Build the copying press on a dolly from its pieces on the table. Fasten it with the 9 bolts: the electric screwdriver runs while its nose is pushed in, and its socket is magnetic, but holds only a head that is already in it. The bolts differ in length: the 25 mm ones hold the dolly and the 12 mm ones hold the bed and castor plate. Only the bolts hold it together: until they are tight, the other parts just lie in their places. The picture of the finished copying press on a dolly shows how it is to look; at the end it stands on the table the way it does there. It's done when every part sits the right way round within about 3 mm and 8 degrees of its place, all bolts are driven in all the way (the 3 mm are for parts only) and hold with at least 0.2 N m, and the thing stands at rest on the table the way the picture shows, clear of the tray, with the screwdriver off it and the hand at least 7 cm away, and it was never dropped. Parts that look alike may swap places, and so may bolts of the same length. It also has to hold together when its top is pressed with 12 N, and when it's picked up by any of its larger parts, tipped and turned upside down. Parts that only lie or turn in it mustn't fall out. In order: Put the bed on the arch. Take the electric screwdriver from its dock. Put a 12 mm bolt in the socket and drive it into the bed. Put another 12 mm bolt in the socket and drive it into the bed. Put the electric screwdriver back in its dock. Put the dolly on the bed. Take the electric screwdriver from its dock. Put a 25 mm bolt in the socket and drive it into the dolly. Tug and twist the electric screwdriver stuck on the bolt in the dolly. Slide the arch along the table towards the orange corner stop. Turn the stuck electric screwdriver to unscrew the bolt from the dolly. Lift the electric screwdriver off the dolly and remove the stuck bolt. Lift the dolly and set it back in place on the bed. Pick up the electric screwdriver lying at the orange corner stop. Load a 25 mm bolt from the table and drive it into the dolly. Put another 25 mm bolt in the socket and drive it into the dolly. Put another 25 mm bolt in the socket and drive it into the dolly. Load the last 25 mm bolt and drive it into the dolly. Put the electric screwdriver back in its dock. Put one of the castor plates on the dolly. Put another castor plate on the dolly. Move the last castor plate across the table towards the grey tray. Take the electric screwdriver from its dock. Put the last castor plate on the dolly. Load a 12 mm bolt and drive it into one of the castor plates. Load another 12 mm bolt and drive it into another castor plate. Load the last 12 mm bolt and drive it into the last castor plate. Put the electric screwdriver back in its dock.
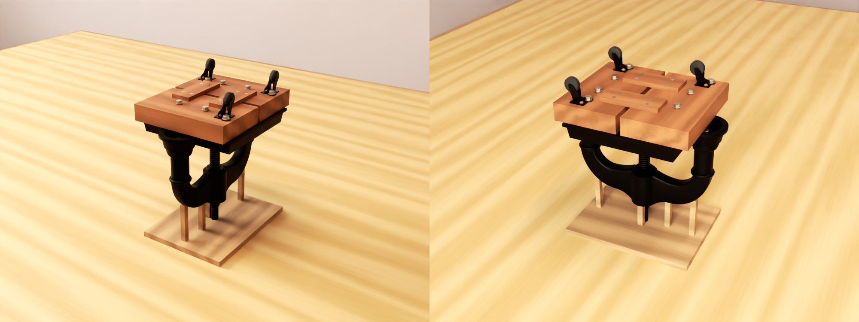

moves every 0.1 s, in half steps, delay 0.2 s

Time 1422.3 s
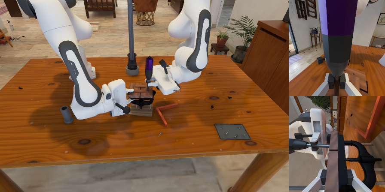C539 R489629418589500546500600500034e404528445 L505612419408502460460494591010e567503489

L499500504499496499518
hold
hold
hold
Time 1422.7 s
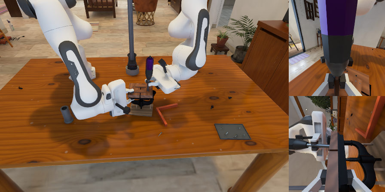C539 R489629418589500546500600500034e404528445 L505612420412502453453494588010e566503492

hold
hold
L500500500500502500500
L500500500500508500500
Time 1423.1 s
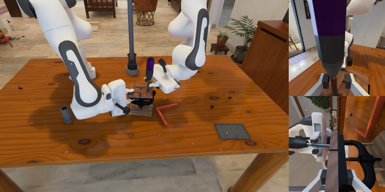C539 R489629418589500546500600500034e404528445 L505612420412503453453494588028e566502492

L500500500500514500500
L500500500499524501500
L500500500496532501500
L500500500496536501500
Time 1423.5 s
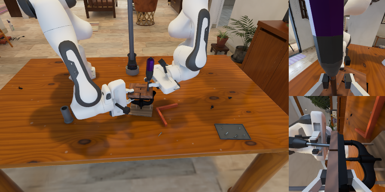C539 R489629418589500546500600500034e404527445 L505612420407502463463494593028e567503489

L499498501497536500500
L500500503497536500500
L500500503497536503500
L500502503497536503500
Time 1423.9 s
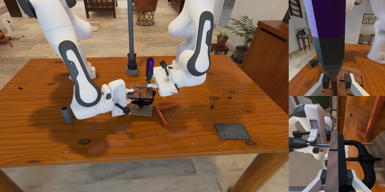C539 R489629418589500546500600500034e404528445 L504612421401501486485496599028e569506484

L500500503497536500500
L500500503497536500500
L500500503496534501500
L500500503496534501500
